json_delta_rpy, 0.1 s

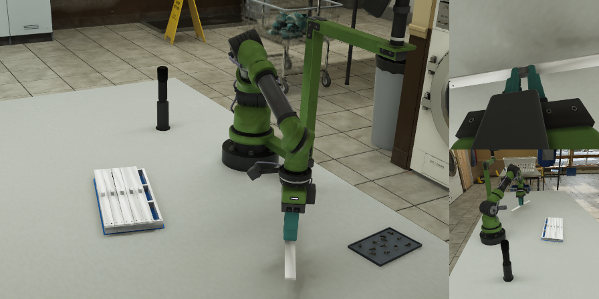R 201 479 824, 0 0 -100, 57 82 0, 17. Camera 950 1445 1538, -47 -79 -40, -87 50 3

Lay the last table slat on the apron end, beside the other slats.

{"arm": {"position": {"x": 5.9, "y": -15.6, "z": 5.6}, "rotation": {"roll": 0.3, "pitch": -0.1, "yaw": -6.6}, "grip": 0.00}}
